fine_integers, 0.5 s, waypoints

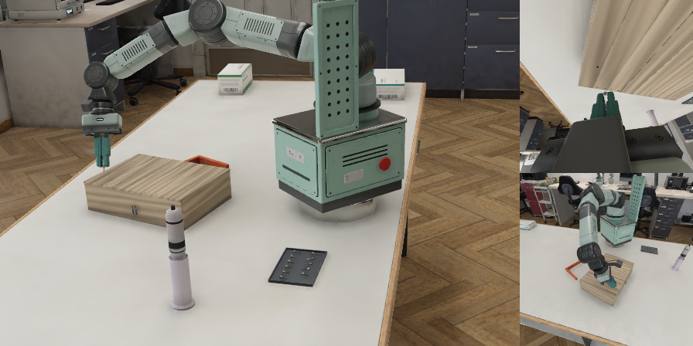R 353 489 133, -41 24 -88, -50 -87 -1, 6. Camera -1368 1002 772, 81 -46 -37, -51 -86 -5
35282,48890,13276,-28251,7558,7057,617

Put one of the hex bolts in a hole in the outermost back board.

33907,51732,13594,-30752,7348,-2728,0
